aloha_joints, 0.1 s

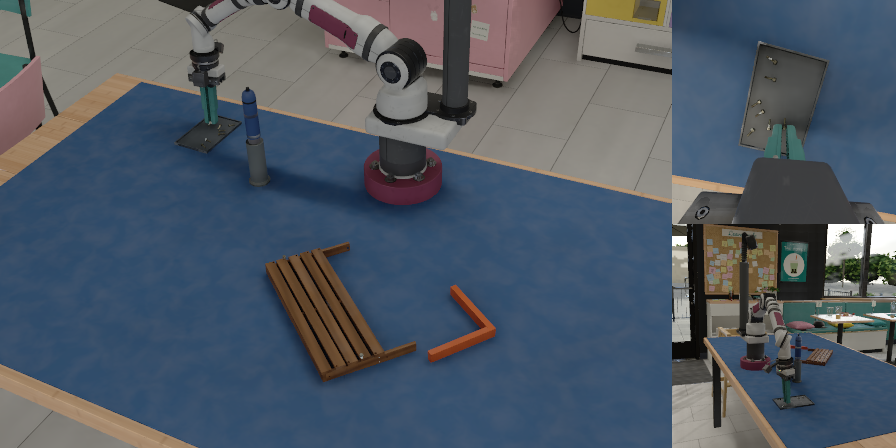R joints 96 64 59 -12 69 -126, -32 -528 24, 11 2 -99, 12 -99 0, 6. Camera 1446 665 1130, -68 -40 -61, -46 88 -6
[1.679, 1.119, 1.031, -0.214, 1.201, -2.196, 0.08]

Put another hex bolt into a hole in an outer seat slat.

[1.664, 1.065, 1.074, -0.226, 1.208, -2.195, 0.00]
